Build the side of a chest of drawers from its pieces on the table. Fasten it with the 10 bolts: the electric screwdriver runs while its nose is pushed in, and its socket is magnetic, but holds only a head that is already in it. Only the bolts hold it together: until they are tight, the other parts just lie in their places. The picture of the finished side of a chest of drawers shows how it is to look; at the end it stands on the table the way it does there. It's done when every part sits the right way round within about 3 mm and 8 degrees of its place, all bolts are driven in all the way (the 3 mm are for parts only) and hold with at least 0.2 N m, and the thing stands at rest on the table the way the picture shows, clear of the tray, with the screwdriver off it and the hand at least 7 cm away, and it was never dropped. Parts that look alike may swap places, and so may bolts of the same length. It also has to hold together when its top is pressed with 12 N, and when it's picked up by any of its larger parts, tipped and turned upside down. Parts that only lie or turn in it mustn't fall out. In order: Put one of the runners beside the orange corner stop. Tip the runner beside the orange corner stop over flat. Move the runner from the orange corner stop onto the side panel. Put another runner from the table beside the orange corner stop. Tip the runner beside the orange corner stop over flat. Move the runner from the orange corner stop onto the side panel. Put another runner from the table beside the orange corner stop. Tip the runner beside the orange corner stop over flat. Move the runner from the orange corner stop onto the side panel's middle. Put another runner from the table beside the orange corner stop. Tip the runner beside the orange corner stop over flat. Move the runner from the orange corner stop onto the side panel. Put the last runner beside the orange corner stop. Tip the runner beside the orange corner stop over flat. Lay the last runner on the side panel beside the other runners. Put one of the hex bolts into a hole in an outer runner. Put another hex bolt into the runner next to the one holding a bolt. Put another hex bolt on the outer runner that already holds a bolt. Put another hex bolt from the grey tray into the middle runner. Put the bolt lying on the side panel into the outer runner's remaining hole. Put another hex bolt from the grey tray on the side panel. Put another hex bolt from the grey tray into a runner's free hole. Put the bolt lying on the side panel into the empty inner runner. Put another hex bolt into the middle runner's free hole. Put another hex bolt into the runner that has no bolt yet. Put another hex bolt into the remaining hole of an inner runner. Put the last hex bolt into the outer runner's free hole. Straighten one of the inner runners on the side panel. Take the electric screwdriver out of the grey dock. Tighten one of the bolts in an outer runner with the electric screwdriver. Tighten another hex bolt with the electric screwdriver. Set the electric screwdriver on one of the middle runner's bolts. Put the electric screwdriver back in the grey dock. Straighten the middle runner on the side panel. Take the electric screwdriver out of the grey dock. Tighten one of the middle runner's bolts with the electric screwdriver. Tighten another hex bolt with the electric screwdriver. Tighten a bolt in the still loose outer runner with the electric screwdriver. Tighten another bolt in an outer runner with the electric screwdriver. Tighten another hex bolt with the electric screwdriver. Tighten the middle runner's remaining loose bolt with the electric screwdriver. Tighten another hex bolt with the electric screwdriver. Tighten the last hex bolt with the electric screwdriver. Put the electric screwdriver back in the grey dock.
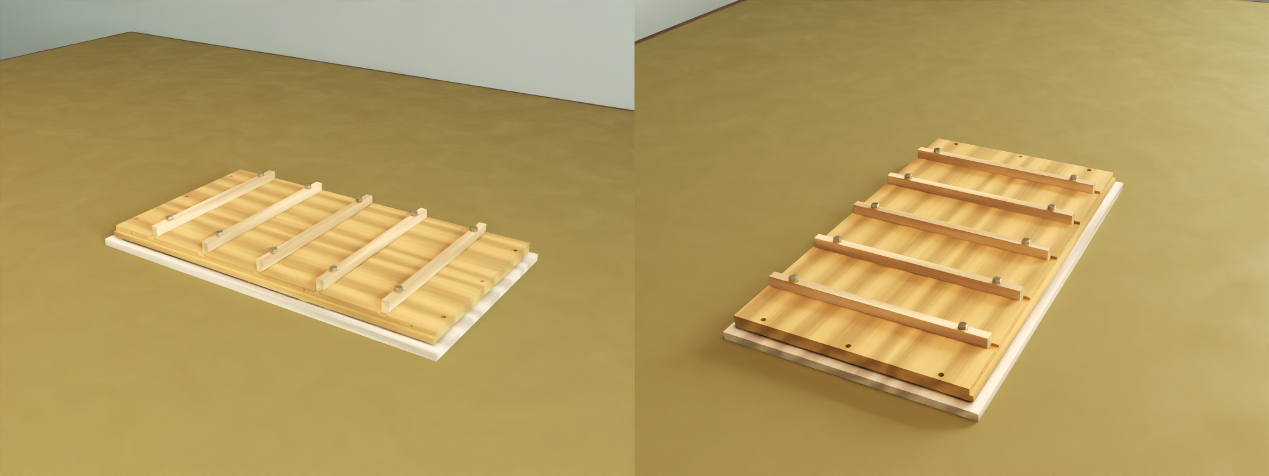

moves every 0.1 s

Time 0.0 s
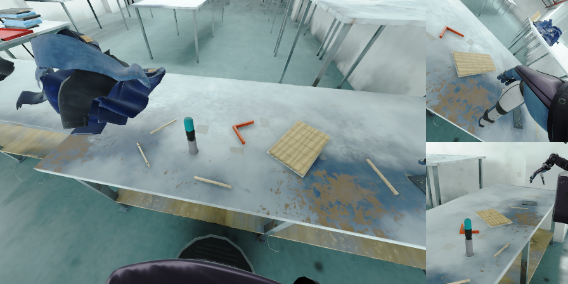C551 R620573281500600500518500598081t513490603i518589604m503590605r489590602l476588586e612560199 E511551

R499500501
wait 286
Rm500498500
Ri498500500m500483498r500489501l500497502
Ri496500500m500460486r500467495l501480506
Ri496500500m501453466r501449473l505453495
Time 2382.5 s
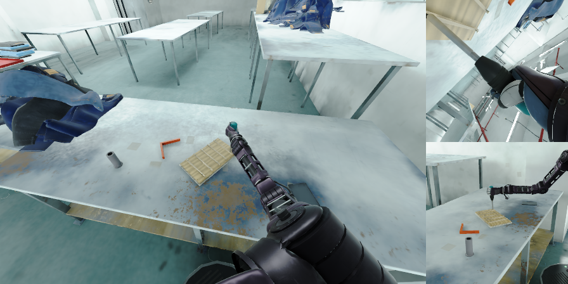C545 R532632409551511586414507550000t514538601i517543603m504539601r490539601l477552591e552617298 E466544

R506503510491500506500r500501500l501499500
R506503510491500505500
R507504510491501506500
R507505510491501506500r500499500l501499500
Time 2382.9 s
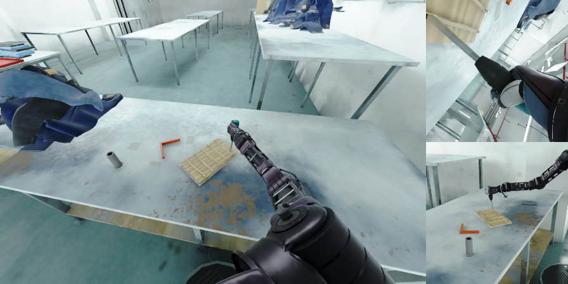C545 R535634414549525583413507549000t514538601i517543603m504539601r490540601l477552591e557609305 E466544

R506505509491500506500
R505505507491499506500
R504505506492500505500r500501500
R504503505493500504500
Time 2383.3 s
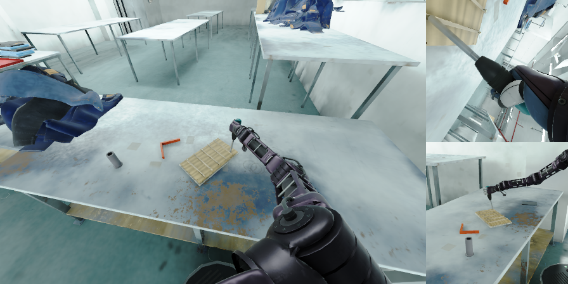C545 R537637417547540579413506549000t514538601i517543603m504539601r490539601l477552592e559601311 E466544

R501499503496500503500
R499495500498500501500r501498499l499499500
hold
R499495498
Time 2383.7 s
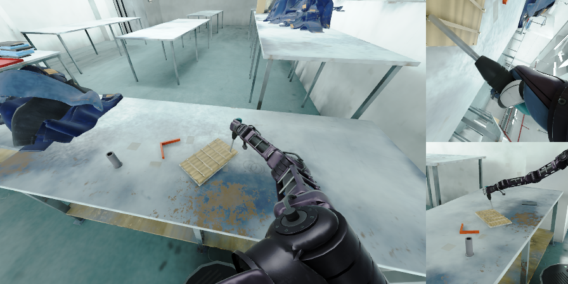C545 R538637418546545577413506548000t514538601i517544603m504539601r491539600l476552592e560598313 E466544

Rt505520490r500501500l502498500
hold
hold
Rt504520490l499499500
hold
hold
Rl500498500
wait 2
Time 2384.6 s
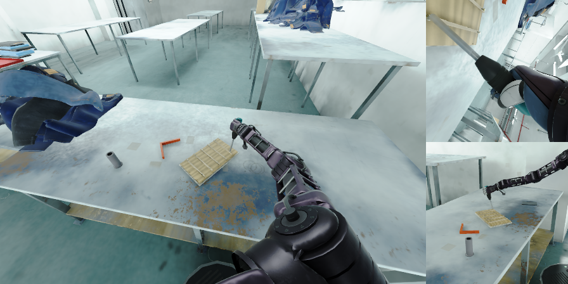C545 R538637419546545577413506548000t514538601i517543603m504539601r491539600l476551592e560598313 E466544

R499496498l501497499
R499491498
R497487496501500499500
R494485492505500497500l500499500
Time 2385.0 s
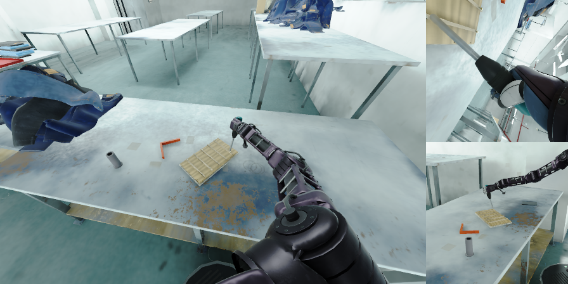C545 R538635418546544577413507548000t514538601i517543603m504539601r491539600l477549591e561598313 E466544

R492484487509500495500
R491484483513500493500
R491484482515500491500l501499500
R490485481515500491500t504520490
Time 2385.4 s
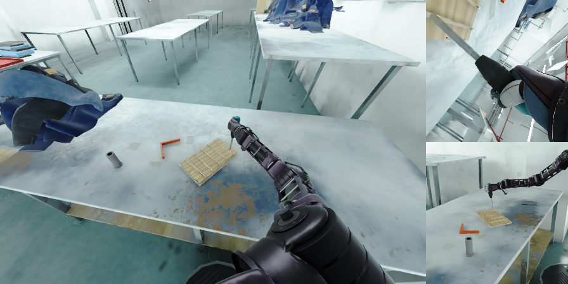C545 R535628413549526583413507549000t514538601i517543603m504539601r491539600l477550592e562606305 E466544

R490486482514501492500
R492487484513501492500
R494490488510501494500
hold
